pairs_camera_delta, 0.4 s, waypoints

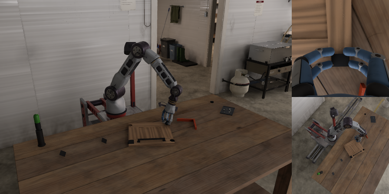R 136 181 1780, -29 89 34, -6 -37 93, 17, tips 18 -20 128, 18 14 127, -18 27 131, -18 -27 131. Base. Camera 881, 0 -92 -38

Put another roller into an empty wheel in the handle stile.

position x=-1 y=+1 z=+1 grip=-1 thumb thumb_x=+0 thumb_y=-1 thumb_z=+0 index index_x=+0 index_y=+0 index_z=+0 middle middle_x=+0 middle_y=-11 middle_z=-4 ring ring_x=+0 ring_y=+11 ring_z=-4 | base forward=+0 left=+0 turn_left=+0.0
